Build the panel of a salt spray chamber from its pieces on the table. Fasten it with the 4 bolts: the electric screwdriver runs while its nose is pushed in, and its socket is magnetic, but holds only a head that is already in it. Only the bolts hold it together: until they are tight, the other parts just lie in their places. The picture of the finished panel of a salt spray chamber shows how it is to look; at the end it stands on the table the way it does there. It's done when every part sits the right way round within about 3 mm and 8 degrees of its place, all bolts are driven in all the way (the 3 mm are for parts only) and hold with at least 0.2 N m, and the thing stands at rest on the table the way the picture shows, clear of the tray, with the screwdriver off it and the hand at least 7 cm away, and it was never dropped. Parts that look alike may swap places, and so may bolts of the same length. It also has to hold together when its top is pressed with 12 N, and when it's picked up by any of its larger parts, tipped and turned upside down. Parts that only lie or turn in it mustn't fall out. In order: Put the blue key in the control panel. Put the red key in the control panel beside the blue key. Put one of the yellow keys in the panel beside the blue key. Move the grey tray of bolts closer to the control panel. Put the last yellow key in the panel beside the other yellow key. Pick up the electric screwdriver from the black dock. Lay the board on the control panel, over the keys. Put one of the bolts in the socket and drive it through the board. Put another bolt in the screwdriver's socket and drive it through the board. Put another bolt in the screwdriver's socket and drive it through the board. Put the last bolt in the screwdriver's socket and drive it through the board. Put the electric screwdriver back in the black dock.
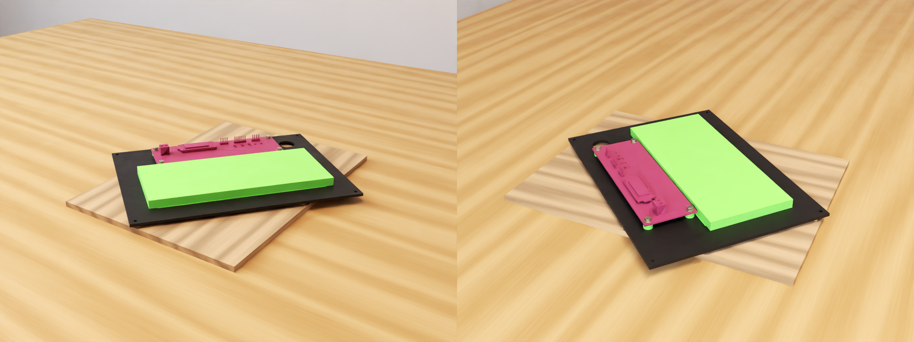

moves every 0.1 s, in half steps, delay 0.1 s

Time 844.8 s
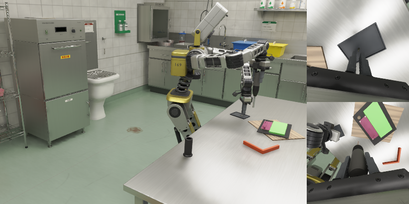C519 R663602661500600500555500417037e611562613 L662669699499600500501500600009e665581764

L500518500498486499500
L500514500
L500508500
L500504500e499496494
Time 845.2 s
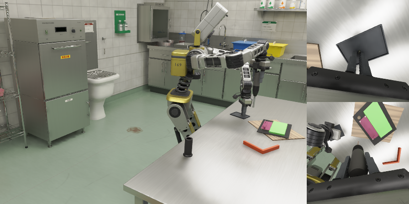C519 R663602661500600500555500417037e611562613 L662673699500600500493500600009e665584763

L500502500
hold
hold
L500500500500500500497
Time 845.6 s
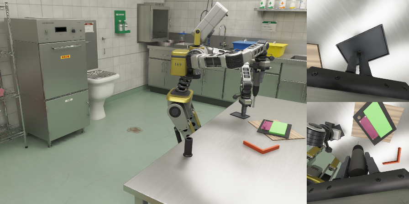C519 R663602661500600500555500417037e611561613 L662673699500600500493500600009e665583763

hold
L500500500
L500500500500500500497
hold
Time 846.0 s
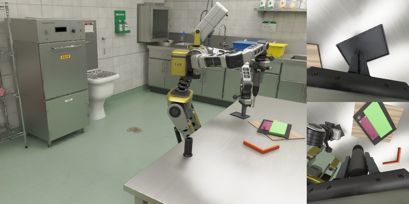C519 R663602661500600500555500417037e611561613 L662673699500600500493500600002e665583763

L500500500
L500500500500500500505
hold
hold
hold
